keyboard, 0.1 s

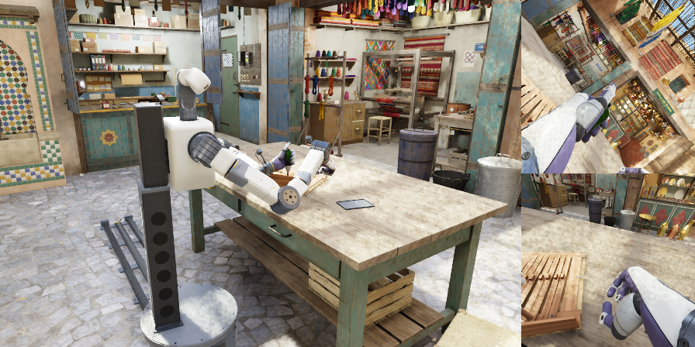R 283 495 1668, -28 87 42, 83 0 56, 1, tips 17 35 106, 18 59 108, 6 43 74, -10 40 66, -21 39 60. L 188 418 1757, 95 -22 -22, -19 16 -97, 0, tips 68 -94 79, 21 -46 88, 5 -39 81, -11 -36 77, -29 -45 78. Base. Camera 609, 0 28 96, 100 1 0

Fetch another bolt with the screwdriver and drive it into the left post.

R> x1 L> a1 r3
